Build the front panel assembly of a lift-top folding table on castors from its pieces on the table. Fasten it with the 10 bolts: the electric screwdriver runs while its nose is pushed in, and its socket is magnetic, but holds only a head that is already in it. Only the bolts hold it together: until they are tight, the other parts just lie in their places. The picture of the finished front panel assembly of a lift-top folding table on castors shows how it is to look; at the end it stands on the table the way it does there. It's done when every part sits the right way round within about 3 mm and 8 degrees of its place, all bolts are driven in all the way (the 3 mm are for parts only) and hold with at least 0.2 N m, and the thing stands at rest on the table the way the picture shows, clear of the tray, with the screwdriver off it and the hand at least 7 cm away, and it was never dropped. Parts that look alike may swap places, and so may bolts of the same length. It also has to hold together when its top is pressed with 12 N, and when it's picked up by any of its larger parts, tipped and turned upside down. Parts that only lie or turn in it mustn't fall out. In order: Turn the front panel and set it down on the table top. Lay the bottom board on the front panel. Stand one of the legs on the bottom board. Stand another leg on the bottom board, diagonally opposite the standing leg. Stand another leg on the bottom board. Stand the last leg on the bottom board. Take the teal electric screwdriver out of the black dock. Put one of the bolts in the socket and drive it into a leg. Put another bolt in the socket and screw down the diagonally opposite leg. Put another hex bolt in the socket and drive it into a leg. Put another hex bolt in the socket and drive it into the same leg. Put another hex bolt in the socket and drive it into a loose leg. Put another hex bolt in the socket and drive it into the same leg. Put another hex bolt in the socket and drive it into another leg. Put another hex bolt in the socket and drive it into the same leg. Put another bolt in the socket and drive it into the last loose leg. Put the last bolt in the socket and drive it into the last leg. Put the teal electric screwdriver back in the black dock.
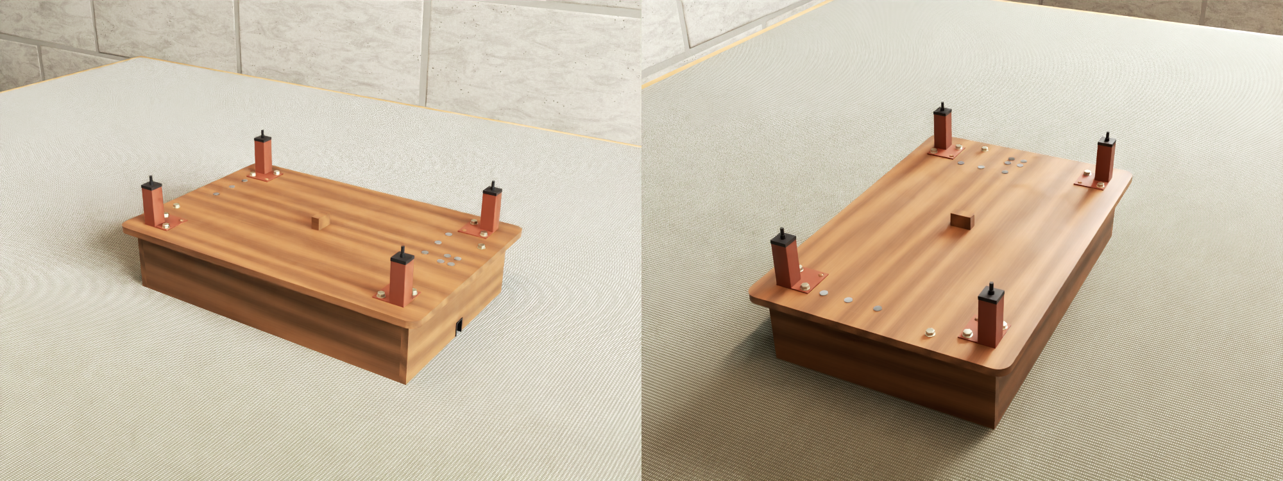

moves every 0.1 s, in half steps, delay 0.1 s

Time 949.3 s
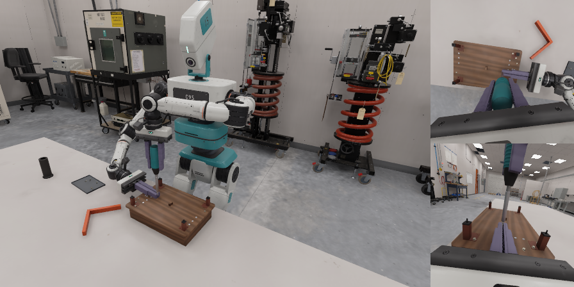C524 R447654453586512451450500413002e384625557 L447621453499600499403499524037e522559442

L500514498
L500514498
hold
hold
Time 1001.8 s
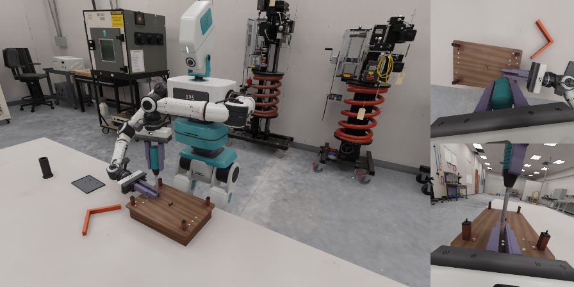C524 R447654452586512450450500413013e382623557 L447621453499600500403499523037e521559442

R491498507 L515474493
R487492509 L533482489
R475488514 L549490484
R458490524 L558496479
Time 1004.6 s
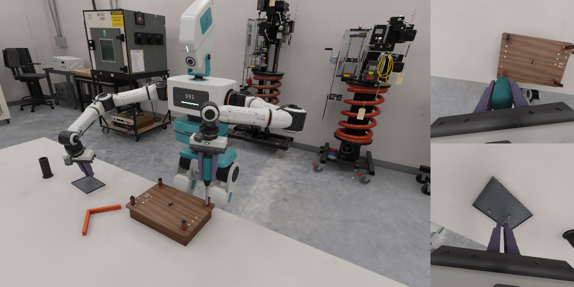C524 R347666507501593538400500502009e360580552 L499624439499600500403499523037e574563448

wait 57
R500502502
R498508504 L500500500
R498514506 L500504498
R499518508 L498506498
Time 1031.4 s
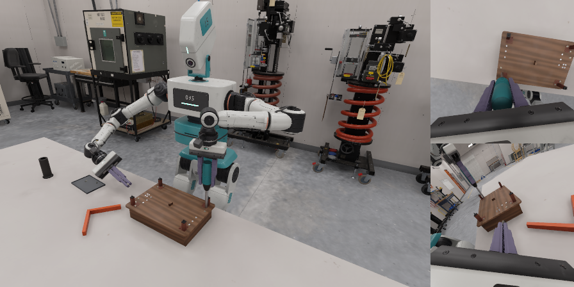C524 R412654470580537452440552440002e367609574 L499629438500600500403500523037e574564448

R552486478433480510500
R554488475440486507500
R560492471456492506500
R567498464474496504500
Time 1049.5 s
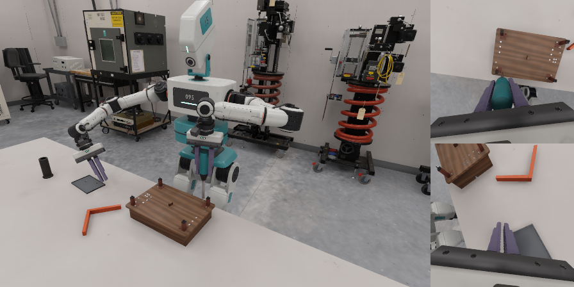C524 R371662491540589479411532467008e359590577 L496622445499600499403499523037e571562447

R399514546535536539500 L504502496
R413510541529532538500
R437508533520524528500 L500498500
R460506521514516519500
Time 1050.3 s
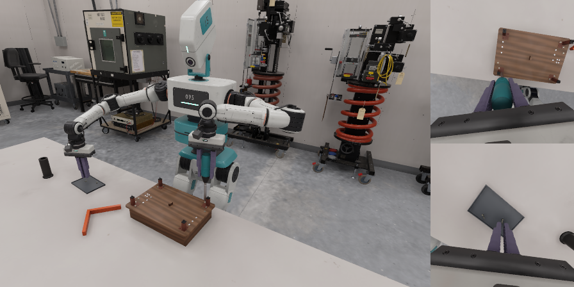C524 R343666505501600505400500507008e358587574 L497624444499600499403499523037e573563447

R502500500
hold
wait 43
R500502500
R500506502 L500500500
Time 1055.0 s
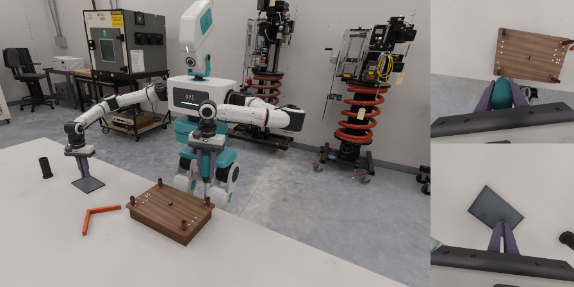C524 R343666504500600505400500507008e358587574 L497624444499600499403499523037e573563447

R500512504502498500500 L500502500
R498518504502496500500 L500504500
R500520504500494500500 L498504500
R500516504 L498504500e498494500
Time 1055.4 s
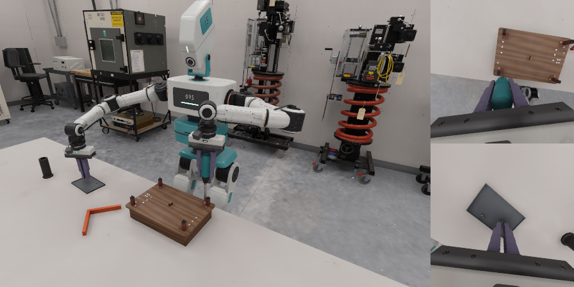C524 R343669505500600506400500505008e359588573 L497624444499600499403499523037e573563447

R500512502e498498500
R500510500
hold
R500504500
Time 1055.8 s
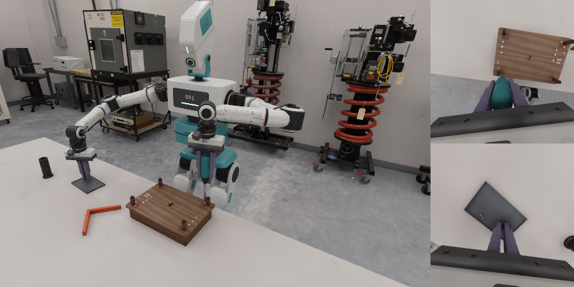C524 R343671505500600505400500503008e358588573 L497625444500600499403500523037e572562447

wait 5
R500500500500500500497
hold
L500502500
hold
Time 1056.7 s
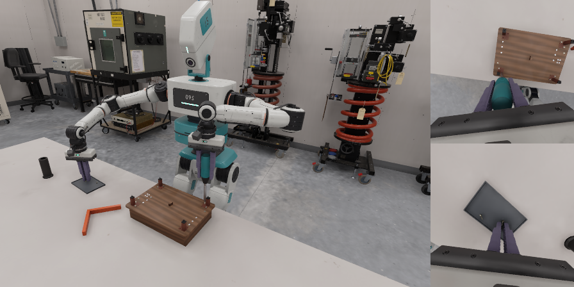C524 R343672505500600505400500503008e358588573 L497625444500600499403500523037e572562447

R500500500500500500497
hold
hold
R500500500500500500504 L500502502
hold
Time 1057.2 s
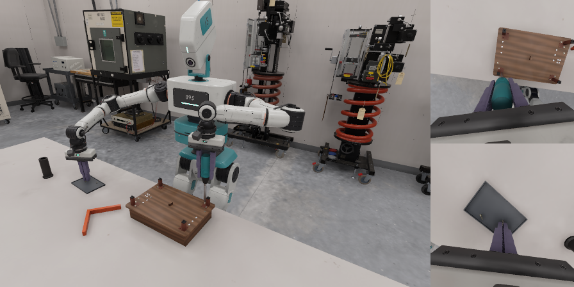C524 R343672505500600505400500503001e358588574 L497625444499600499403500523037e573562447

L500502502
L500502502
hold
L500502502
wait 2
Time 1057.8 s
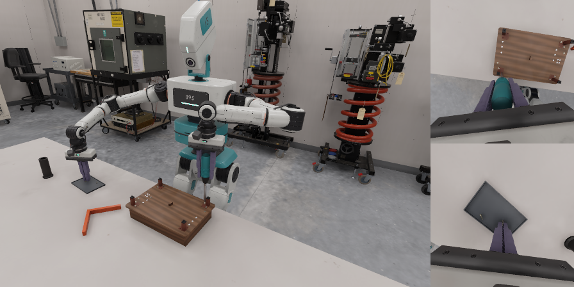C524 R343672506500600505400500503002e358588574 L497625445499600499403500523037e573562447

hold
hold
hold
hold
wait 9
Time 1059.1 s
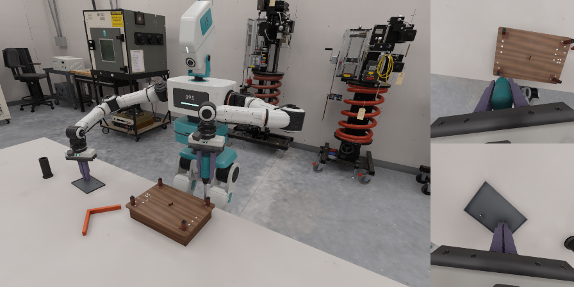C524 R343672505500600505400500503002e358588574 L497625445499600499403500523037e573563447

hold
hold
R504496498500498498500 L500496502
R510488495498496496500
R529480486491490489500
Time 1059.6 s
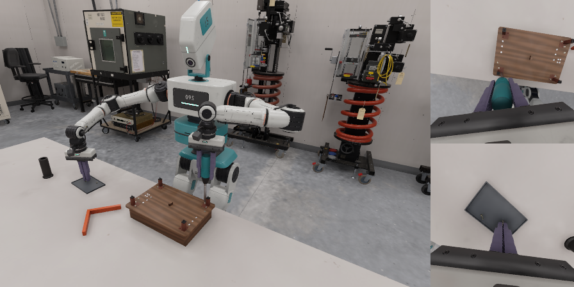C524 R344671505501600505400501502002e358588573 L497625445499600499403500523037e573563447

R552476476484482477500 L500498502502500500500
R577478462477474468500
R592482452471468462500
R600480450465464461500
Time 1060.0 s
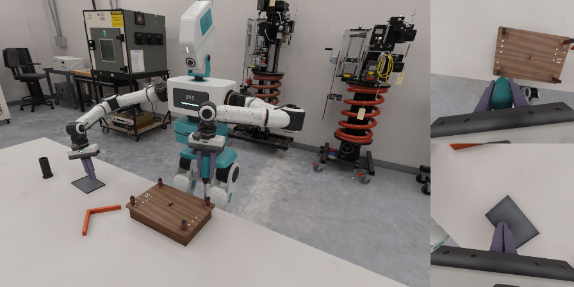C524 R357666498519598493403518485002e358588576 L497625445499600499403499523037e573563447

R604478449461466461500
R604478451459468461500
R603478453455468464500
R601478454451472466500
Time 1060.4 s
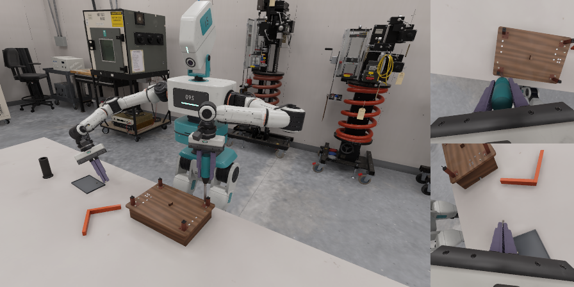C524 R379662487550583474419535453002e359592577 L497625445499600499403500524037e573563447

R603476455449474468500
R601474454447476470500
R598474450447480470500
R596476452446484472500
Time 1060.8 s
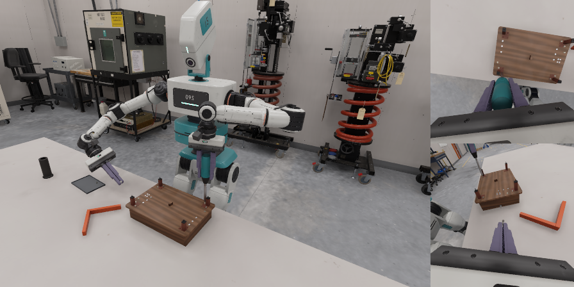C524 R404656475575551458440526424002e365604576 L497625445499600499403500524037e573563447

R597474456444486475500
R593478456448490478500
R589482457456494482500
R585490457473498488500
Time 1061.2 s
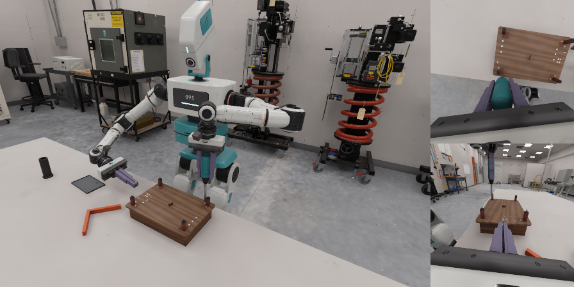C524 R422652467584523451449506414002e372616573 L497625445499600499403500523037e573563447

R579498455488498495500
R575502458496498498500
R569504462
R556508469500502500500
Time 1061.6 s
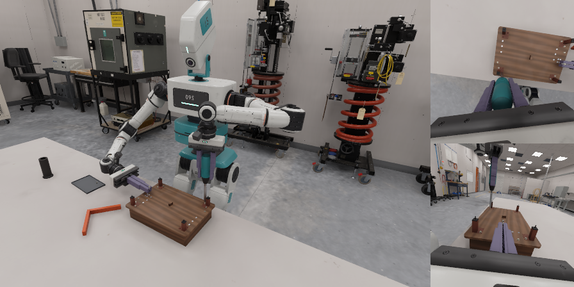C524 R441651456586514451450500413002e382625562 L497625445499600499403500524037e573563447

R540510477
R525514486
R511516493
R504518498
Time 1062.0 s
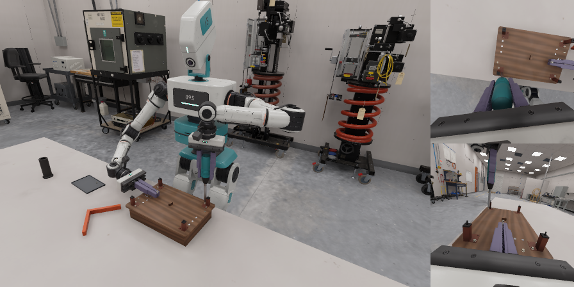C524 R447654452586514450450500414002e385627559 L497625445499600499403500524037e573563447

R502518500
R500522502
R500524502 L500498500
R500526502
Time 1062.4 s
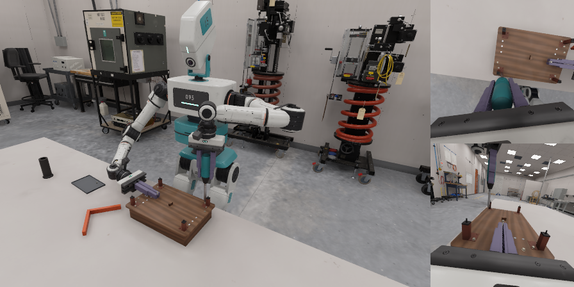C524 R447654452586511450450499413002e387628558 L497625445499600499403500524037e573563447

hold
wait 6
L500500498
L500502496
L500506496
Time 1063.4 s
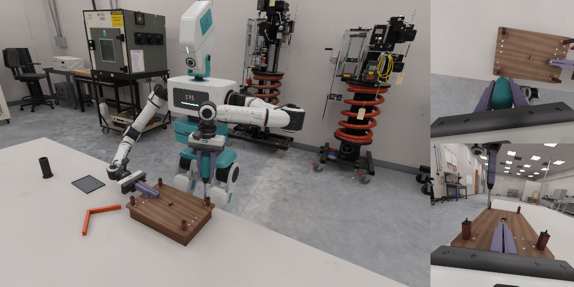C524 R447654452586511450450499413002e387628558 L497625445499600499403500524037e573563447

L500508496
L498508498
L500504498
L500504498
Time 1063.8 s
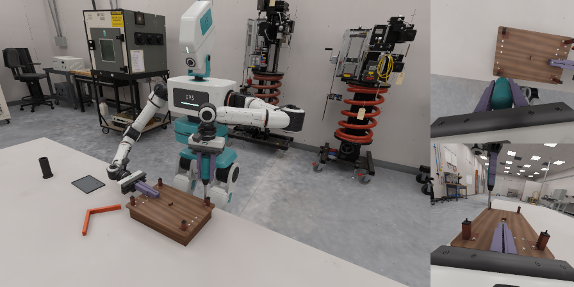C524 R447654452586511450450499413002e387628558 L497627445499600499403500523037e573563447

hold
hold
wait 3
L500506500
hold
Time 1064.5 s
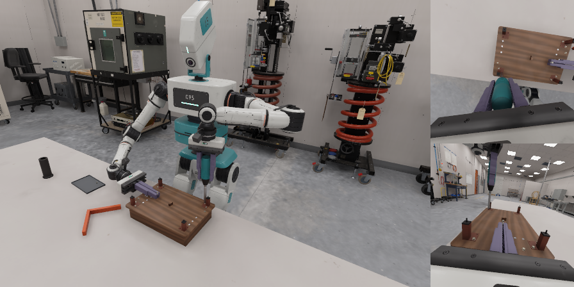C524 R447654452586511450450499413002e387628558 L497627445499600499403499523037e573563447

hold
hold
L500506500
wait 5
L498506498
hold
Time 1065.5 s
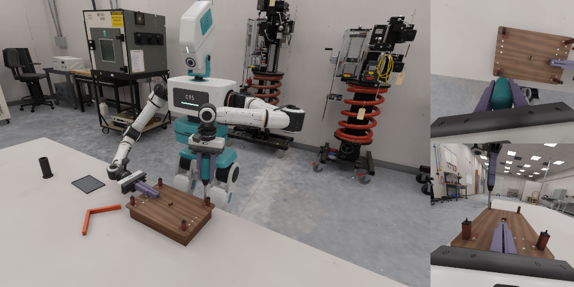C524 R447654452586511450450499414002e387628558 L497627445499600499403500523037e573564447

hold
hold
L500506498
hold
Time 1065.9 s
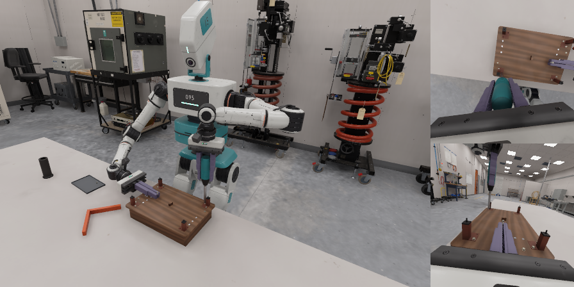C524 R447654452586511450450499414002e387628558 L497627445500600499403500523037e572563447

hold
hold
hold
hold
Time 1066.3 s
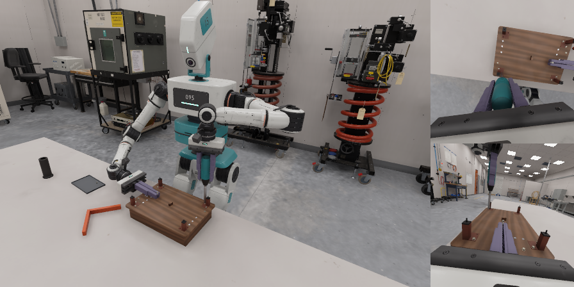C524 R447654452586511450450499414002e387628558 L497627445500600499403500523037e573564447

L500508500
hold
hold
hold
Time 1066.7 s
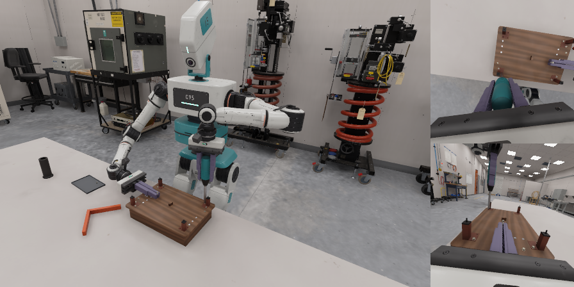C524 R447654452586511450450499414002e387628558 L497627445499600499403500523037e573564447

hold
L500508498
hold
hold
